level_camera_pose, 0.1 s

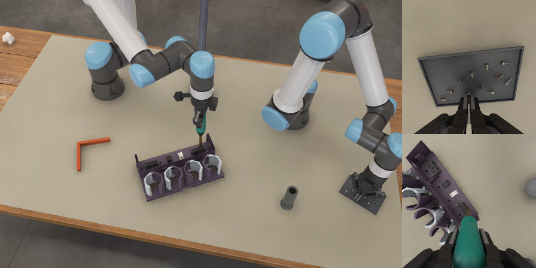R 5 1043 824, -1 100 2, 27 -1 96, 36. L 589 1221 610, -14 98 -15, 70 0 -71, 2. Camera 2011, 0 81 59, 100 0 0
R501761456499600502527499596036 L647805403486598485570500429002

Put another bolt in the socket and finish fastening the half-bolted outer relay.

R501762456499600501527499596026 L647805402486598485570500429000
